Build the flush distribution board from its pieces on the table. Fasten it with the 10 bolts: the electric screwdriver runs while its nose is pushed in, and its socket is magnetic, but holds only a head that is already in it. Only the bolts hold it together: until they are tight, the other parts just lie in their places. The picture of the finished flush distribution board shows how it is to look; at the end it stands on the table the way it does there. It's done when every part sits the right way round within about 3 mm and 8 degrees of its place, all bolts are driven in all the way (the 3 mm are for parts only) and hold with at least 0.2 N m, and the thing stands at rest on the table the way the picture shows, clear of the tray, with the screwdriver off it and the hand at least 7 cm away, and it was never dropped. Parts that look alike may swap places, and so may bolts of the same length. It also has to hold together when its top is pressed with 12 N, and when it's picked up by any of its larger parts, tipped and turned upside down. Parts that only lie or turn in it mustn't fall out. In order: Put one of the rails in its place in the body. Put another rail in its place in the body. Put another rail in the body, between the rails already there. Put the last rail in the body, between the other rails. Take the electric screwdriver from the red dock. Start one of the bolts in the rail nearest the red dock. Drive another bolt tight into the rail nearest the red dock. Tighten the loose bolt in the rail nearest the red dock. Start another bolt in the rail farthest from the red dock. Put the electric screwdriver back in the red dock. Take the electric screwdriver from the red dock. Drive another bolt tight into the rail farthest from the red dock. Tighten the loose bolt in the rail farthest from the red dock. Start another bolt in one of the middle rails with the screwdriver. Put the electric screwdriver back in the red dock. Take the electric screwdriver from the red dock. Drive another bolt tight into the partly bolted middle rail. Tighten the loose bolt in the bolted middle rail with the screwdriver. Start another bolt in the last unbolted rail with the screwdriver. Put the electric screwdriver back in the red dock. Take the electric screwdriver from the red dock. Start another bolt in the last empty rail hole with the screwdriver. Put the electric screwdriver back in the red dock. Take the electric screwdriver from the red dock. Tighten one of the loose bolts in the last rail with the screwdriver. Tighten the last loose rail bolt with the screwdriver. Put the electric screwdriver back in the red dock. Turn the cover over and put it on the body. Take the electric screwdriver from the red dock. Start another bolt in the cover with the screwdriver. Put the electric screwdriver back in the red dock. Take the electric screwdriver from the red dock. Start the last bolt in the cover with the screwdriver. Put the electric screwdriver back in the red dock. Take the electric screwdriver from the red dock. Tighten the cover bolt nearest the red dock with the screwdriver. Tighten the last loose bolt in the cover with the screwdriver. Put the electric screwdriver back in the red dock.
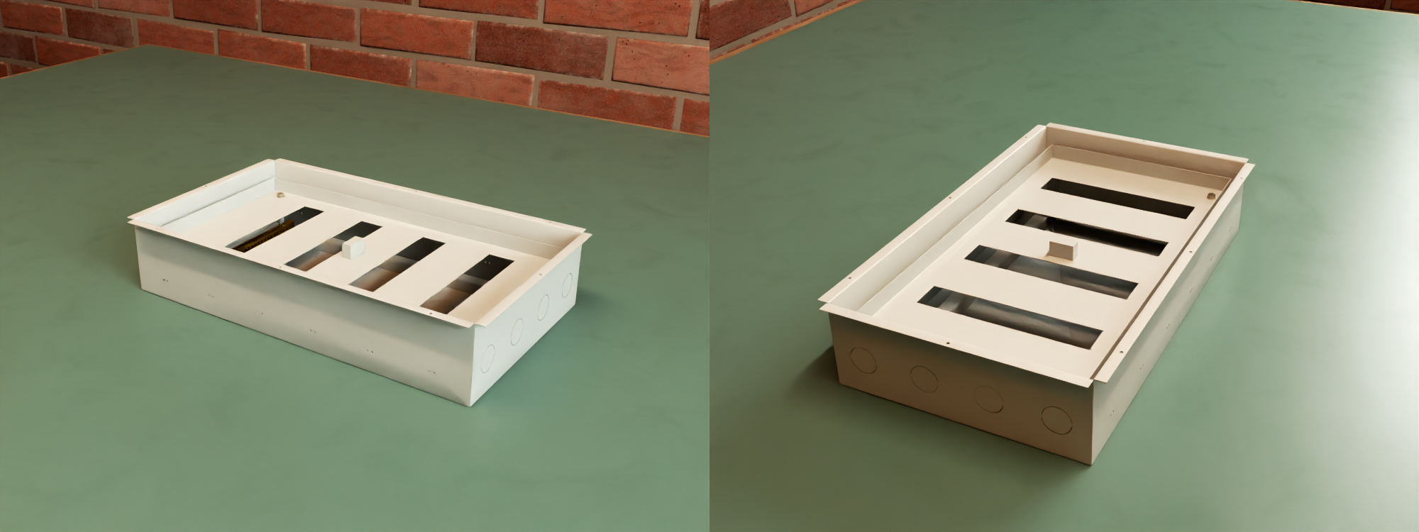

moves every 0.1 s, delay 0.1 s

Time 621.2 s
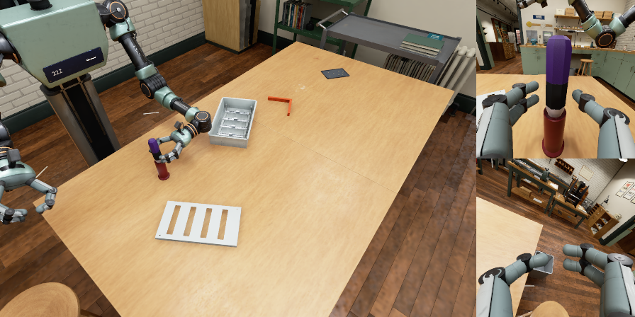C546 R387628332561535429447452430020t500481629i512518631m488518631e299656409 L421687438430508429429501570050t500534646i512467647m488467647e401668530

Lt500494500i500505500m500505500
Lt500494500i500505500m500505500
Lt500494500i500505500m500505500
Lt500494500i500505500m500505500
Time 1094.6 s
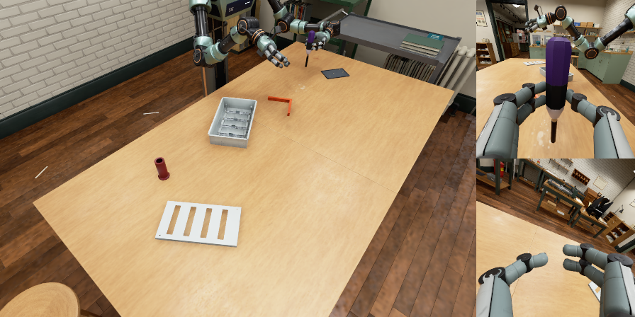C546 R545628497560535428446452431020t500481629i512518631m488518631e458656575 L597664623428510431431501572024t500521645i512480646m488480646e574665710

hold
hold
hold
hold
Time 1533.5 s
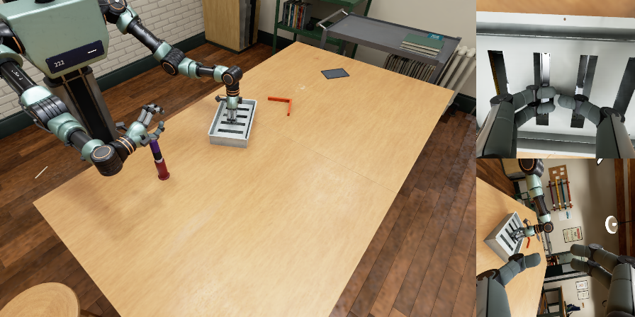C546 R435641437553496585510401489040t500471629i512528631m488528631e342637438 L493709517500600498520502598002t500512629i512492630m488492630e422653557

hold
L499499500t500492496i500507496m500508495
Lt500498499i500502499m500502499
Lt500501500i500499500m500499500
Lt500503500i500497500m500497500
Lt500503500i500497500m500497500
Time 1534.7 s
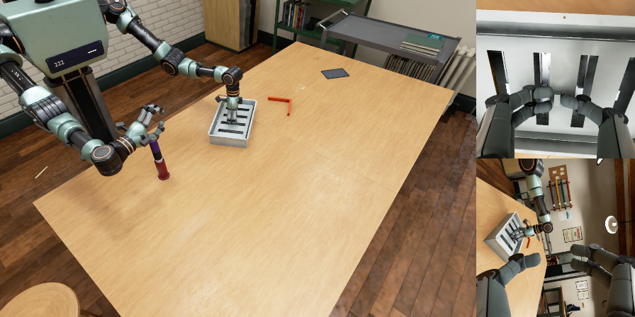C546 R435641437553496585510401489040t500471629i512528631m488528631e342637438 L493709517500600498520502598011t500515630i512487630m488487631e422653557

hold
Li500499500
hold
L498498501t500501500i500499500m500499500
L498497501i500499500
hold
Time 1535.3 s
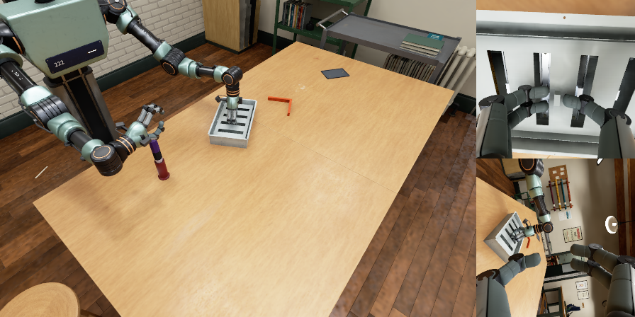C546 R435641437553496585510401489040t500471629i512528631m488528631e342637438 L493709517500600498520502598018t500518630i512483631m488483631e422653557

L499498500
hold
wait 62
L498497500
L498495500
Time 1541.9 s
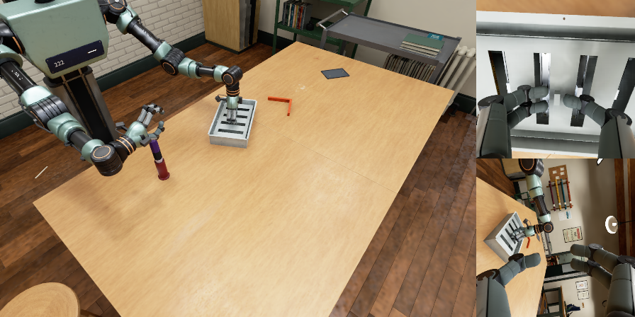C546 R435641437553496585510401489040t500471629i512528631m488528631e342637438 L493709517500600498520502598019t500519630i512482631m488482631e422653557

L499492501
L499486501
L499480500
L498477500
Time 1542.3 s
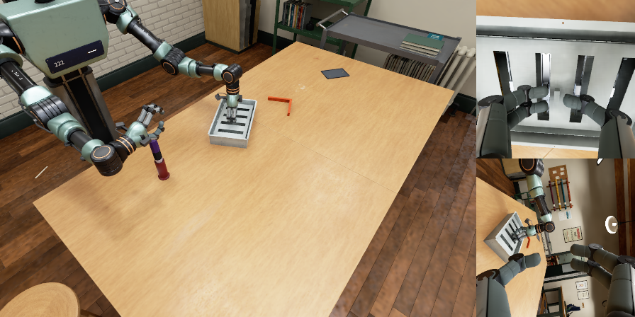C546 R435641437553496585510401489040t500471629i512528631m488528631e342637438 L493705517500600498520502598019t500519630i512482631m488482631e423653558

L499477500
L499481501
L499488501
hold
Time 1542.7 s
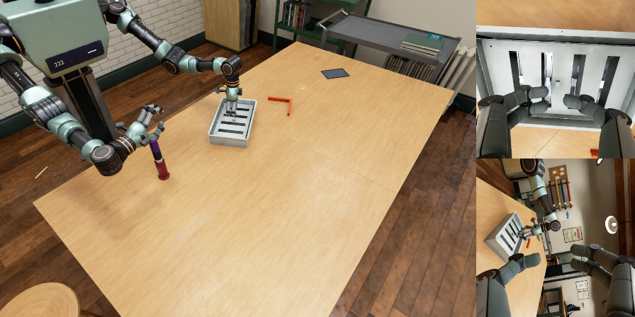C546 R435641437553496585510401489040t500471629i512528631m488528631e342637438 L493697517500600498520502598019t500519630i512482631m488482631e424651558

hold
hold
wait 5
B500492501
B499480503
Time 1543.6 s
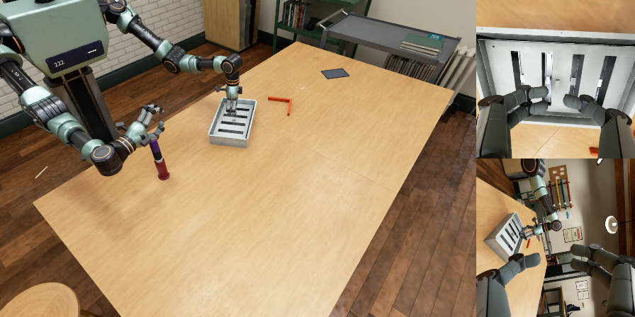C546 R435641437553496585510401489040t500471629i512528631m488528631e342637438 L493696517500600498520502598019t500519630i512482631m488482631e424651558

L497497498500500500500 B498472504
R493499496501500499500 B498477503
hold
hold
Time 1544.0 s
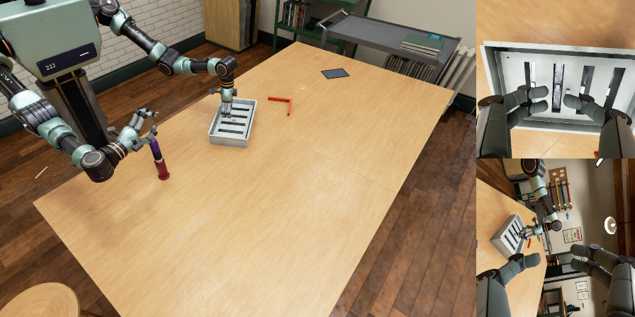C546 R428641430552495585509401488040t500471629i512528631m488528631e336637431 L486695511500600498519502598019t500519630i512482631m488482631e417651552

R505498508
hold
hold
hold
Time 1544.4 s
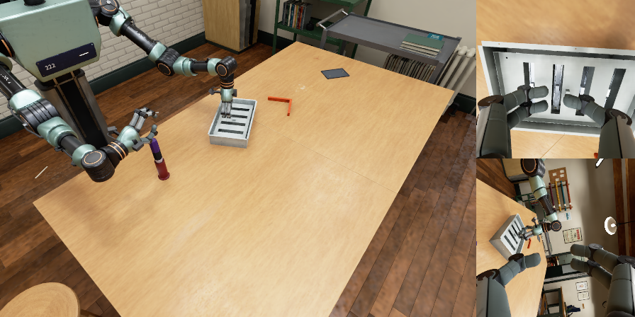C546 R430641432552495585510401489040t500471629i512528631m488528631e336636431 L487696513499600498518502598020t500519630i512482631m488482631e417651552

hold
hold
L500500502
hold
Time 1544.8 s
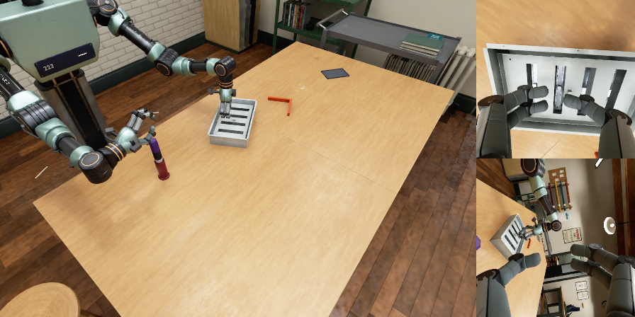C546 R429641431552495585510401488040t500471629i512528631m488528631e336637431 L486696511500600498519502598020t500519630i512482631m488482631e417651552

hold
hold
hold
hold
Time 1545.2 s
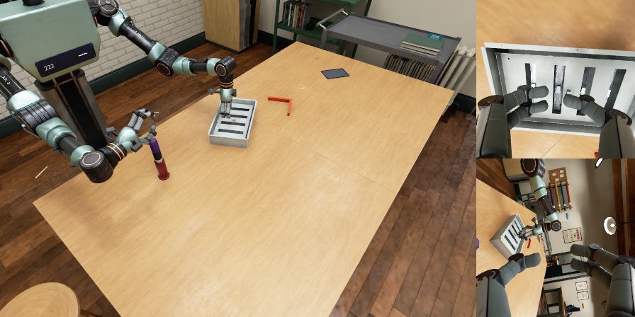C546 R429641431552495585510401488040t500471629i512528631m488528631e336637431 L486696512500600498519502598020t500519630i512482631m488482631e417651552

hold
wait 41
Lt500502502i500498502m500498502
Lt500512511i500488510m500488510
Lt500531517i500468517m500468517
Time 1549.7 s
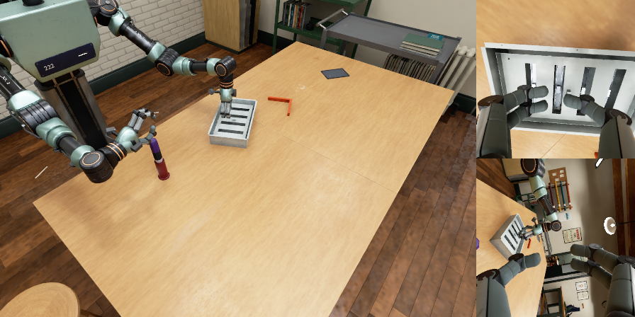C546 R429641431552495585510401488040t500471629i512528631m488528631e336637431 L486696512500600498519502598022t500520631i512481632m488481632e417651552

Lt500545514i500452514m500452514
Lt500543506i500457506m500457506
Lm500473499
Lt500513498i500488498
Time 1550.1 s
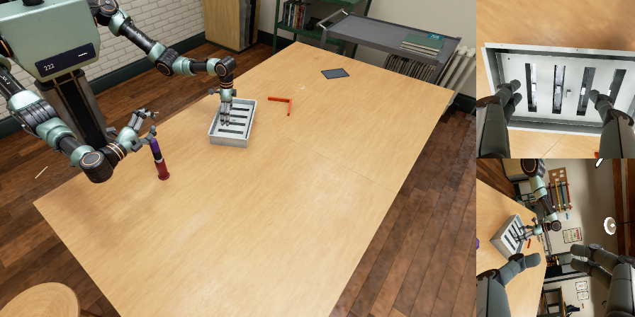C546 R429641431552495585510401488040t500471629i512528631m488528631e336637431 L486696512500600498519502598117t500567648i512433648m488433649e417651552

Lm500496499
Lt500502499m500498499
hold
hold
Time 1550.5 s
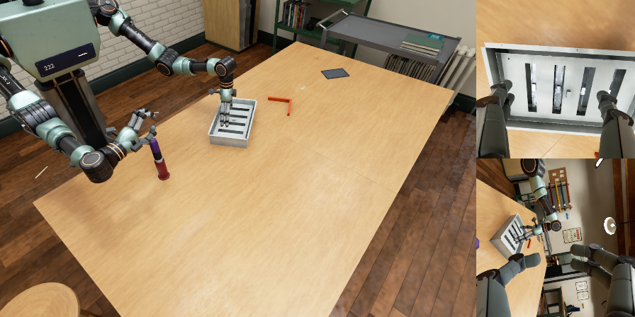C546 R429641431552495585510401488040t500471629i512528631m488528631e336637431 L486696512500600498519502598126t500574646i512426647m488426647e417651552

hold
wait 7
L497498498499499501500t500491500i500509500m500509500
L494496494497496502500t500488500i500512500m500512500
L490495487494492504500t500489500i500511500m500512500
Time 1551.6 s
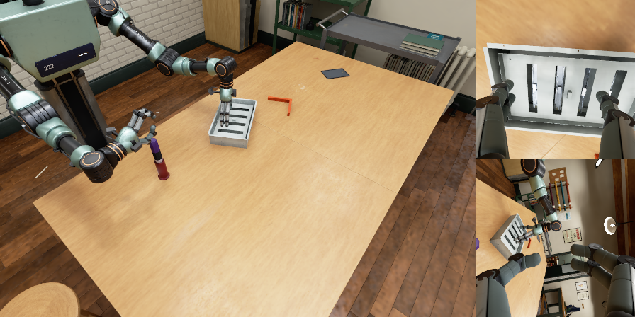C546 R429641431552495585510401488040t500471629i512528631m488528631e336637431 L486696511499600497517504598122t500570646i512431647m488431647e417651552

L484494478491488506500t500491499i500510499m500511499
L478494471488485509500t500493500i500511500m500511500
L473494466485482512500t500494500i500511500m500512500
L472496464484482514500t500494500i500512500m500512500
